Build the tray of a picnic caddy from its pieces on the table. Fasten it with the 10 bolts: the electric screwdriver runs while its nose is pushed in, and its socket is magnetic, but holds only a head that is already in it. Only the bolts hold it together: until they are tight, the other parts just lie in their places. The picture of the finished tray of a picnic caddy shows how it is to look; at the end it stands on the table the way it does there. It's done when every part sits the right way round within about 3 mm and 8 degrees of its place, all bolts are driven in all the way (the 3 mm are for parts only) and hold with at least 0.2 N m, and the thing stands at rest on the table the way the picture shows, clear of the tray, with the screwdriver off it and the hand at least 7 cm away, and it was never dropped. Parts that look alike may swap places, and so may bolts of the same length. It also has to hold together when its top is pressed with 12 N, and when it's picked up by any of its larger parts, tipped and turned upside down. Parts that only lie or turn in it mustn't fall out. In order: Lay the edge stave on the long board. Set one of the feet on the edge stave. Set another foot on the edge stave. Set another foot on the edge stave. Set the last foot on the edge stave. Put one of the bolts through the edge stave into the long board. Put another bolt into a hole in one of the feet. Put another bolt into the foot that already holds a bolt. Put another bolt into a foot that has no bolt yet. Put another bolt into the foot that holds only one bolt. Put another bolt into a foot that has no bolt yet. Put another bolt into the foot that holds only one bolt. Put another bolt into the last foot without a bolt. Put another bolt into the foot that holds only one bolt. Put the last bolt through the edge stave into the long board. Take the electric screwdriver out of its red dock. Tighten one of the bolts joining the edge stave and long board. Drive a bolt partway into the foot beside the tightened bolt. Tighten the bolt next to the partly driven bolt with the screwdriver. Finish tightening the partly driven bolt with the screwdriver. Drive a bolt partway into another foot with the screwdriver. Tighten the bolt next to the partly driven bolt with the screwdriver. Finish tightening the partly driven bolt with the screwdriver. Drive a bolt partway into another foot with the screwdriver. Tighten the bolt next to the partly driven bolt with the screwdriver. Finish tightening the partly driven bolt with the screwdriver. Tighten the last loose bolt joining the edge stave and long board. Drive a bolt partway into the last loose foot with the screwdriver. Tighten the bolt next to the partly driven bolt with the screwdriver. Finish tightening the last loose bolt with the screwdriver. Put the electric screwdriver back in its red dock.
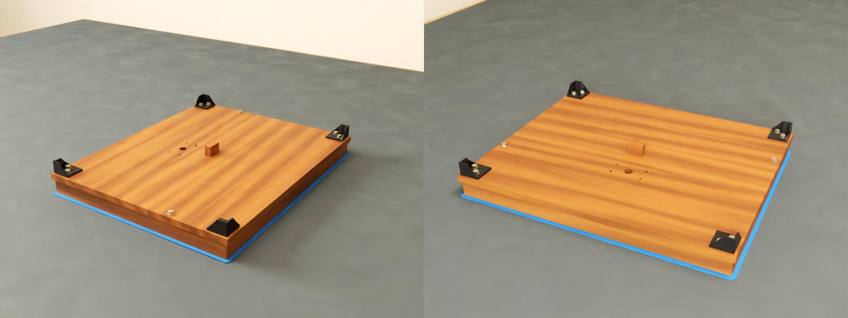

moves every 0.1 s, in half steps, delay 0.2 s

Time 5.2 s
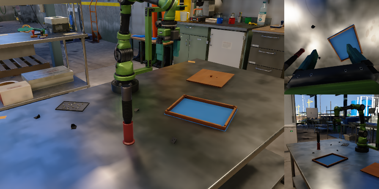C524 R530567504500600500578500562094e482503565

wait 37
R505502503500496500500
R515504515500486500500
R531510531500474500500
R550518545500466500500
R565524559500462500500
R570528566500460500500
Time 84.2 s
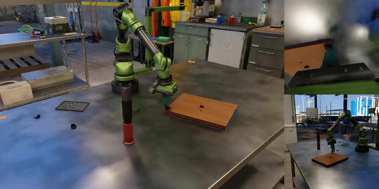C524 R530624496513597520417500556001e480519526

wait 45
R500504500
R498506500
R498506500500498500500
hold
hold
hold
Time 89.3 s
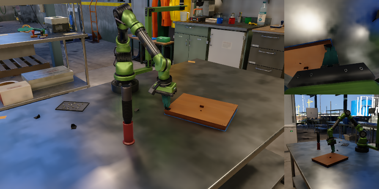C524 R530625496513597520417500555001e480520526

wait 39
R500500500500500500514
R500500500500500500510
hold
hold
hold
hold
R500498500
R500478500502504502500
R498458498505510503500
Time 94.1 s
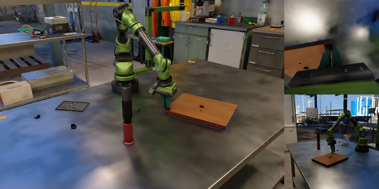C524 R530625496513597520416500555010e480520526

R489458498508530509500
R481466496513548514523
R475476495517556515500
R471484496518558517500
R468488494516558519500
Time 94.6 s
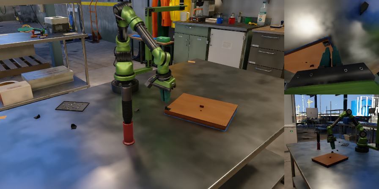C524 R527616495512596525435489575010e479516530

R468488494516558519500
R468490494516556521500
R466492494517556523500
R465494497515556524500
R467494496515556524500
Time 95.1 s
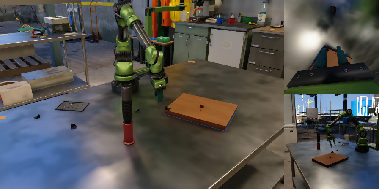C524 R518612494511594533488468594033e480516531

R466496494515554524500
R464496495515554526500
R465496497516554528500
R467498496514554528500
R467500496514554530500
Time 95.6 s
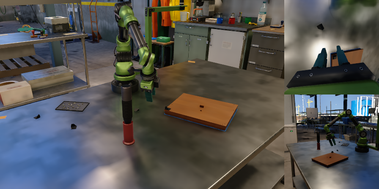C524 R508611492509591541545459579033e480517529

R467502496514552530500
R467502496514552530500
R467504498514552532500
R469506498512552532500
R473508497512550532500
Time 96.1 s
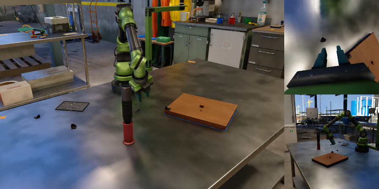C524 R499611491507587549587470539033e482519526

R477514496512546532500
R481520498510540529500
R487530498506528521500
R496534499504516511500
R500524500
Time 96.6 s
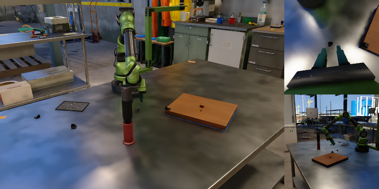C524 R493615491506583556600496496033e484524522

R500510498
R500504498
hold
hold
hold
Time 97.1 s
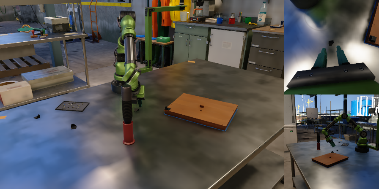C524 R492620490506582557600499491033e484526520

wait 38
R500506512
R502520530
R504534540
R503546538502498502500
R501544526
R500530512
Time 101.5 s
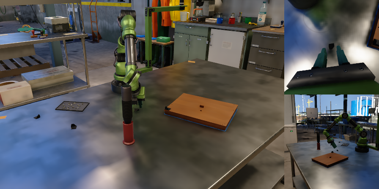C524 R493624496506582556600499491033e485525521

R500516502
R500508500
hold
hold
R500500500500500500466
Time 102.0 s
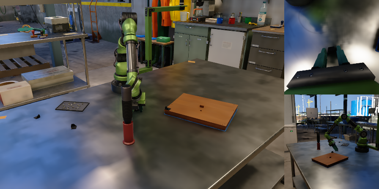C524 R493631500505582557600500492033e486527519

hold
hold
hold
hold
hold
hold
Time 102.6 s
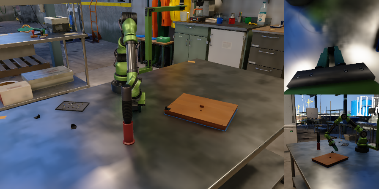C524 R493631500505582557600500492021e486527519

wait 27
R502490500498500500500
R502470500496502503500
R512458498490504510500
R529460494478508523500
R543466492469512531500
R551474492465514531500
R554482493465516529500
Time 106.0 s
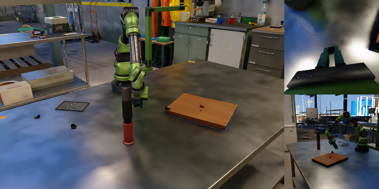C524 R496624499499587549599508488021e489520527

R556486495465516529500
R560486496463516528500
R563488500462514526500
R564490504464514523500
R564492506461516522500
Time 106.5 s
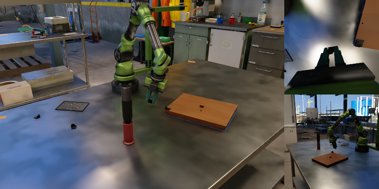C524 R512618497478596519591528468021e500514541

R565492508459516520500
R567492511457516521500
R570496515457516521500e560524535
R571498519455514519500
R569500521453514519500
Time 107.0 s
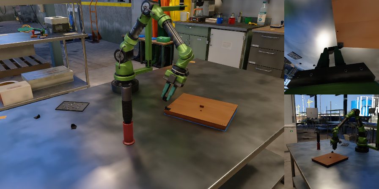C524 R530615499458590488578529445021e514516553

R570504525451514518500
R566508526450512516500
R556514524454508513500
R540522519462506512500
R523532512475504507500
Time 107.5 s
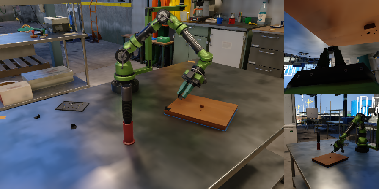C524 R549616505440568458566512425021e533530565

R509532504488502502500
R502518502496500501500
R500506500
R500502500
hold
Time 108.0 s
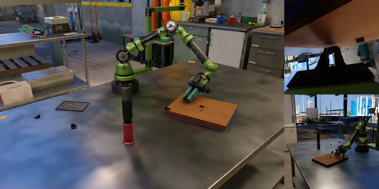C524 R556622508435555447563499422021e543542571

hold
R500500500500502500500
hold
hold
hold
R500502500
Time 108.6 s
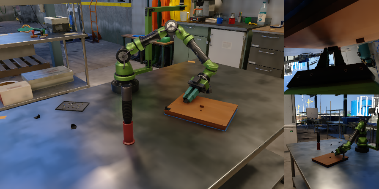C524 R556623508435555448562499422021e543542571

R500504500
R500506500
hold
R500502500
hold
hold
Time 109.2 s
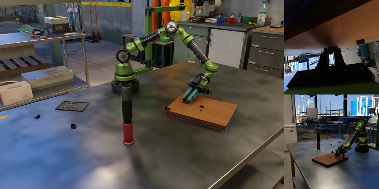C524 R555624508435555448562499422021e543543571

hold
hold
hold
R500500500500500500514
hold
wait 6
